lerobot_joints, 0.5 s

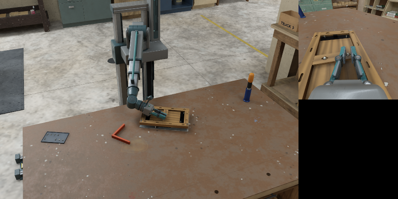R joints 21 67 93 93 82 -68 68, 744 -39 63, 60 75 -26, 79 -61 6, 14. Torso joints 640. Base. Camera 2134 -567 1209, -79 25 -56, 31 95 -2
{"j1.pos": 20.9, "j2.pos": 67.4, "j3.pos": 92.7, "j4.pos": 92.6, "j5.pos": 82.1, "j6.pos": -68.2, "j7.pos": 67.7, "grip.pos": 14, "t1.pos": 640.4, "forward.pos": 0.0, "left.pos": 0.0, "turn_left.pos": 0.0}

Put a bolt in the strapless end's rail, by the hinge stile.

{"j1.pos": 21.1, "j2.pos": 69.5, "j3.pos": 88.5, "j4.pos": 88.4, "j5.pos": 81.2, "j6.pos": -68.7, "j7.pos": 69.9, "grip.pos": 14, "t1.pos": 640.4, "forward.pos": 0.0, "left.pos": 0.1, "turn_left.pos": 0.0}
